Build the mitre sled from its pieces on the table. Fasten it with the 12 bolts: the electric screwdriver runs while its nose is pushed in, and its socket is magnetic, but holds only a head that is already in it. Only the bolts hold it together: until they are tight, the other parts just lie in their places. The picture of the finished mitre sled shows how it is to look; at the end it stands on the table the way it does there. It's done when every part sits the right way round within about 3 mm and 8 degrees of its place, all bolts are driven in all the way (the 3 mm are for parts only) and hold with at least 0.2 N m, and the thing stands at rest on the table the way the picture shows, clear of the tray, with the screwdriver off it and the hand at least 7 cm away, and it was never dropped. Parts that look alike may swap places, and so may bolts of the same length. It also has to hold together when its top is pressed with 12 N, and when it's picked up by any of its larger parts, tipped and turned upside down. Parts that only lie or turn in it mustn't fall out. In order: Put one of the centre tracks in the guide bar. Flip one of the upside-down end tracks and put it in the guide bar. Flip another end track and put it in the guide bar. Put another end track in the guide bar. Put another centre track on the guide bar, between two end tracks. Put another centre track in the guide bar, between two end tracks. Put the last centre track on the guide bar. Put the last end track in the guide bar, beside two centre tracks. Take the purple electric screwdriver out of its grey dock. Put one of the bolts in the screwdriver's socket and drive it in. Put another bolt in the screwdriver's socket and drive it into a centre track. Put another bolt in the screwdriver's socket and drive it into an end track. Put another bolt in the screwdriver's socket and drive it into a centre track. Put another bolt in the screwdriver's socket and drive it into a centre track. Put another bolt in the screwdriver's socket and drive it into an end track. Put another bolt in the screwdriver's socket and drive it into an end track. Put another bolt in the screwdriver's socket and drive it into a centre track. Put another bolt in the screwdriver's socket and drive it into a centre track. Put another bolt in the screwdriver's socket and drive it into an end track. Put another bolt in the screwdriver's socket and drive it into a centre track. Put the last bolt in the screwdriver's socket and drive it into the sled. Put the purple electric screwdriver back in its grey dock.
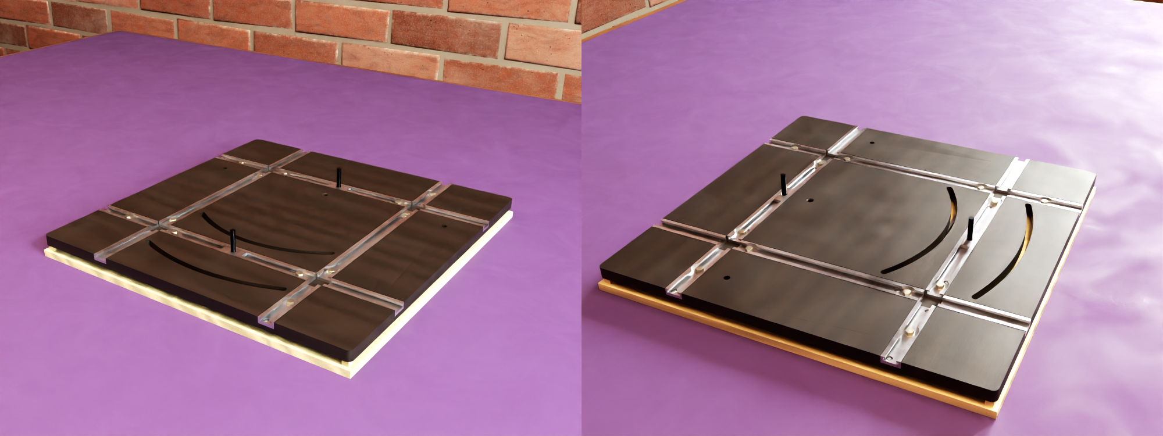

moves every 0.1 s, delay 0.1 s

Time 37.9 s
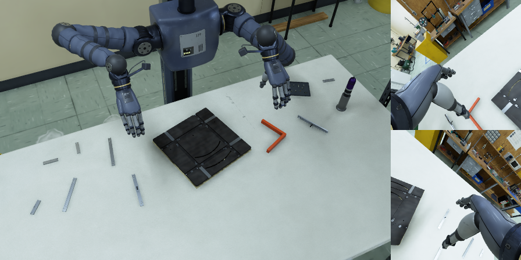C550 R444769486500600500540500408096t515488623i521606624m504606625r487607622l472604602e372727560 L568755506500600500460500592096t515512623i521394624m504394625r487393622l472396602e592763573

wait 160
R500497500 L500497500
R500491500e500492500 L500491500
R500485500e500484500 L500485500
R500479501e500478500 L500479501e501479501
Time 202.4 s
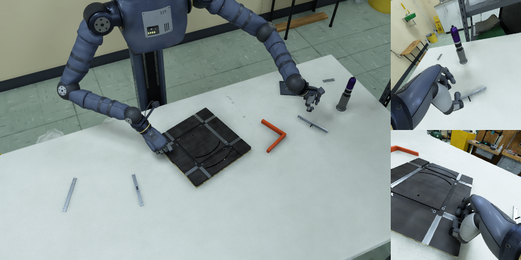C550 R468837508529593522562499422002t518534604i519559605m507544569r490541561l479540556e364788547 L630814546525595481437501422013t517473607i517433608m506457574r491460566l479461560e577761611

Rt499498501i499502501m500500497l500501498
R500499500t499497502i499503502m500501498r500501498
R499495500t499496502m500500501r500501501
R499487500500500501500i499503501m500500503r500500502l500499501
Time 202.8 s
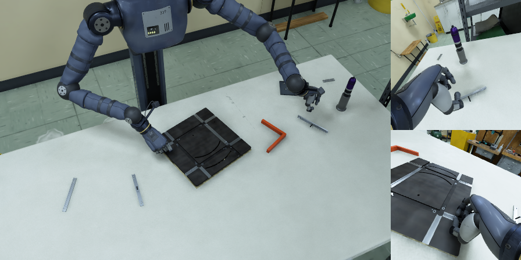C550 R468837508529593523562500422004t518534605i518561607m507544566r490541559l479541554e364787547 L630814546525595481437501422013t517473607i517433608m506457574r491460566l479461560e577761611

R499482501500499503500t500498501i500502501r500499503l500499502
R496482504499499507500t500492509i498508509m500500503r500499503l500499503
R494485507499499511500t501479516i497521516m500500504r500499504l500499504
R492490509498499514500t499473516i498524515m499500505r500499504l500500504
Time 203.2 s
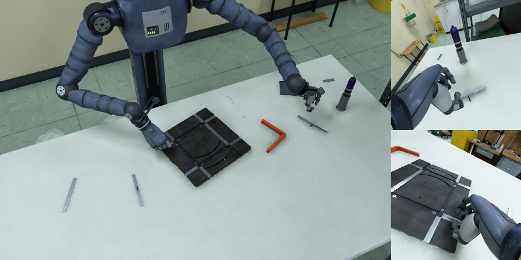C550 R466830509522595522563503422013t518528611i517567613m507544570r490541562l479539556e364786544 L630814546525595481437501422013t517473607i517433608m506457574r491460566l479461560e577761611

R491493510498499517500t500478509r500500503l500500503
R490494511497498518500t498488503i500510503r500500502
R490495510497498517500t498496501i500505501m500500501
R492497508498499513500
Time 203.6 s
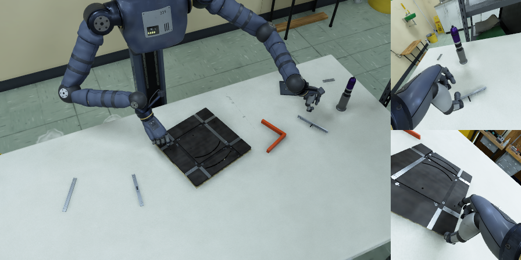C550 R461827513498598518562516423050t517502624i515591625m506544574r490540566l479539560e369787540 L630814546525595481437501422013t517473607i517433608m506457574r491460566l479461560e577761611

R495498504499499508500
R498501502500499504500
R500504501
R500507501
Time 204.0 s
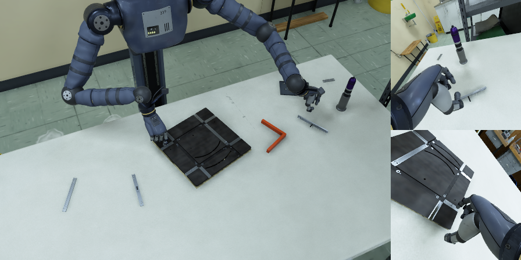C550 R459827515487598517561521424051t515502625i515592625m506544574r490540566l479539560e371787539 L630814546525595481437501422013t517473607i517433608m506457574r491460566l479461560e577761611

R500508501
R500508501
R500507500
R500505500
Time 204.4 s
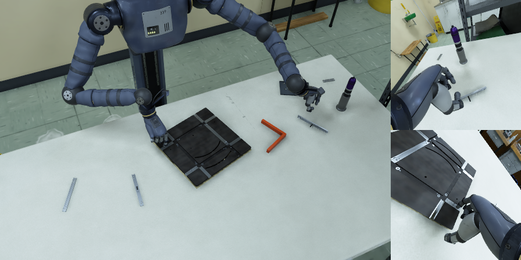C550 R459831515487598517561521424052t515502625i515592625m506544574r490540566l479539560e371788540 L630814546525595481437501422013t517473607i517433608m506457574r491460566l479461560e577761611

R500503500
R500503500
hold
hold
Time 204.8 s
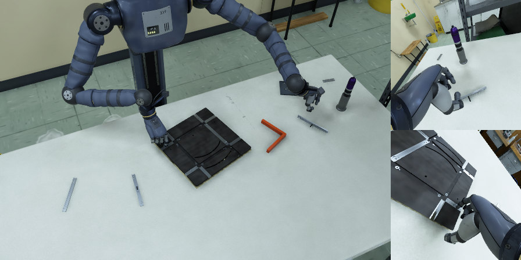C550 R459831515488598516561520424051t515502625i515591625m506544574r490540566l479539560e371788541 L630814546525595481437501422013t517473607i517433608m506457574r491460566l479461560e577761611

hold
hold
hold
Ri500501500
hold
Ri500501500
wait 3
R500501500
hold
hold
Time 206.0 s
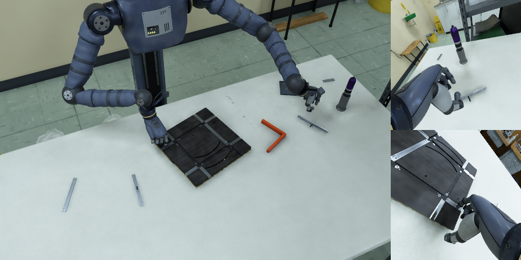C550 R459831515488598516561520424052t515502625i515593625m506544574r490540566l479539560e371788541 L630814546525595481437501422013t517473607i517433608m506457574r491460566l479461560e577761611

hold
hold
hold
hold
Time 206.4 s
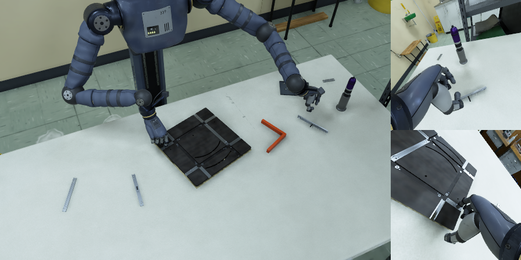C550 R459832515488598516561520424052t515502625i515593625m506544574r490540566l479539560e370788541 L630814546525595481437501422013t517473607i517433608m507457574r491460566l479461560e577761611

hold
hold
hold
Ri500499500
hold
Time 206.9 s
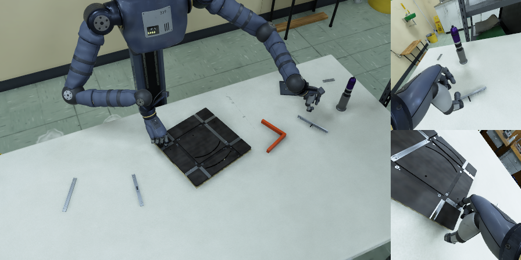C550 R459832515488598516561520424052t515502625i515593625m506544574r490540566l479539560e371788541 L630814546525595481437501422013t517473607i517433608m506457574r491460566l479461560e577761611

hold
hold
hold
hold
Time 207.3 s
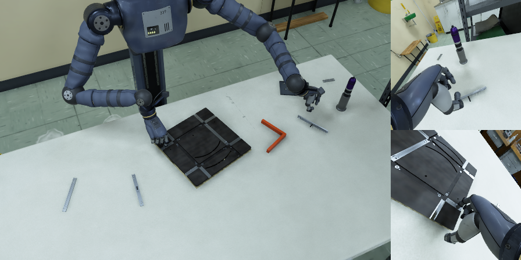C550 R459832515488598516561520424051t515502625i515592625m506544574r490540566l479539560e370788541 L630814546525595481437501422013t517473607i517433608m506457574r491460566l479461560e577761611

hold
hold
hold
hold
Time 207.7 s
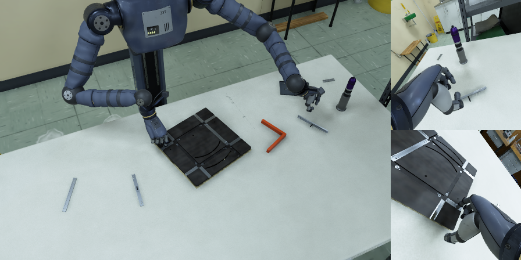C550 R459832515487598516561521424051t515502625i515592625m506544574r490540566l479539560e371788541 L630814546525595481437501422013t517473607i517433608m506457574r491460566l479461560e577761611

hold
hold
hold
R500500500
R500498500
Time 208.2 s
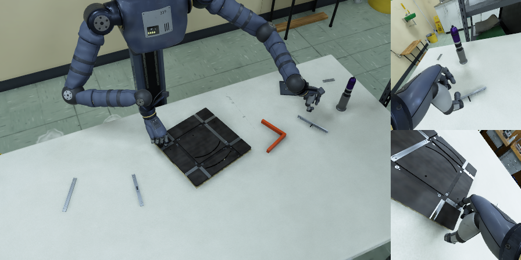C550 R459831515488598516561520424051t515502625i515592625m506544574r490540566l479539560e370788541 L630814546525595481437501422013t517473607i517433608m507457574r491460566l479461560e577761611

R500493500500501501500t500502499i500495495
R498486497500503500500t500507494i500488484
R497483494500506499500t500511486i501488483
R495486489500511498500t500511484i501490488
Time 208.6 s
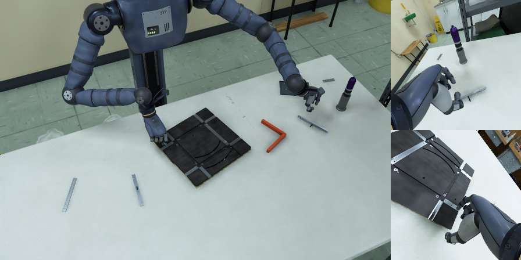C550 R458827514488598517557521421037t515509619i515580612m506544574r490540566l479539560e371788540 L630814546525595481437501422013t517473607i517433608m506457574r491460566l479461560e577761611

R494491485500514497500t501509487i502490496
R493496483500516497500t501512494i501490499
R492499482499518497500i501495500
R493500482499518496500t500504500i500496500
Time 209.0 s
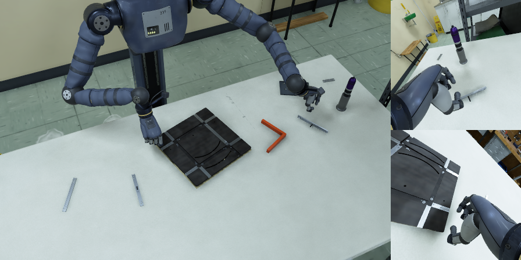C550 R456824507497598518538518409019t516523607i517569608m506544574r490540566l479539560e370788541 L630814546525595481437501422013t517473607i517433608m506457574r491460566l479461560e577761611

R493500483499518496500
R492500483499518497500t500499500e502502503
R492500483498518498500t501502500
R492500484498518497500t501503500
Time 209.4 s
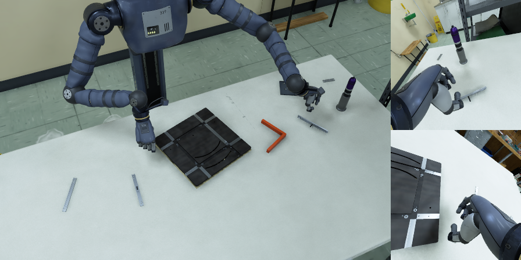C550 R453824499507598516513515402017t517524607i517567608m506544574r490540566l479539560e371789543 L630814546525595481437501422013t517473607i517433608m506457574r491460566l479461560e577761611

R493501485498517497500t500500499i500498499
R493501484498517498500t500503498i501495498m500500499r500500499l500500499
R493500483498518498500t500506497i501493497m500500497r500500497l500500497
R494500483497518498500t500507498i501493497l501500497
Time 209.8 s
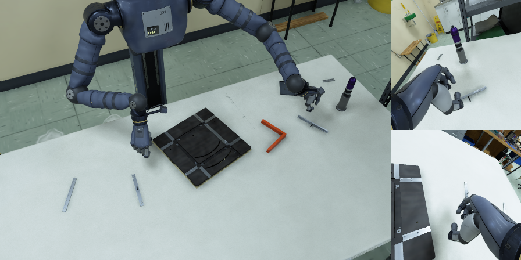C550 R450824492515598511487513402011t517527605i518563606m506543573r490540565l479539559e374792545 L630814546525595481437501422013t517473607i517433608m506457574r491460566l479461560e577761611

R494500484497518498500t500500501i499503501m500500501r500500501l500500501
R493500484497518498500l500500502
R492500484497518498500e510503499
R493500483497518498500
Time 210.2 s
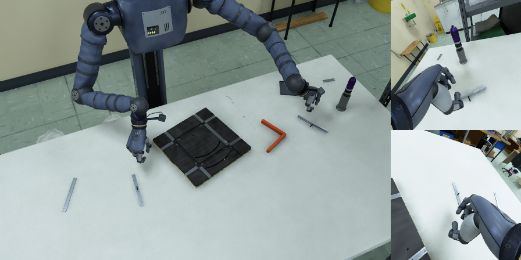C550 R447824484520598502461509408012t517528606i517566607m506543574r490540566l479539559e379794546 L630814546525595481437501422013t517473607i517433608m506457574r491460566l479461560e577761611

R494500483497517498500
R494500484497517499500
R494499484496517499500
R494499485496518499500
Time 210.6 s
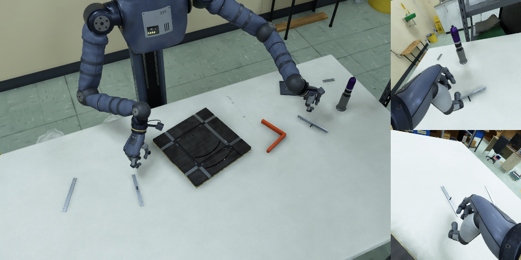C550 R445824476522597492439507421013t517527606i517566607m506543574r490540566l479539559e385796546 L630814546525595481437501422013t517473607i517433608m506457574r491460566l479461560e577761611

R494500484497518500500
R494500484497518500500
R495500484496518500500
R495500484496518500500e517498491
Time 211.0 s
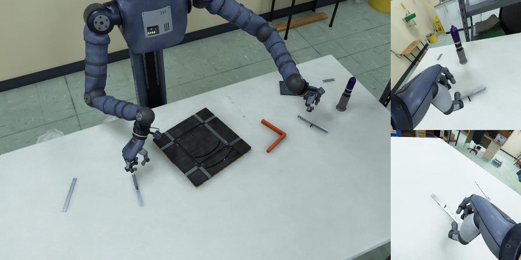C550 R442824469519596481420504440013t517527606i517566607m506543574r490540566l479539559e393797544 L630814546525595481437501422013t517473607i517433608m506457574r491460566l479461560e577761611

R494501484496518500500
R494506484497517501500
R495512486498514501500
R496517490498510500500
